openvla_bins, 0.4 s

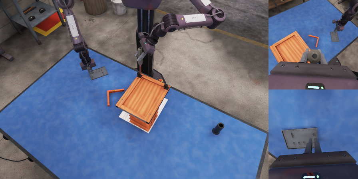R -353 -140 1487, 4 56 83, -91 36 -20, 7. L 25 -197 1113, -54 61 58, -28 -78 55, 29. Base. Camera 1186, -4 -56 -83

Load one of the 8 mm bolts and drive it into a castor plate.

127 133 135 128 128 128 20 130 140 145 128 128 128 0 128 128 128
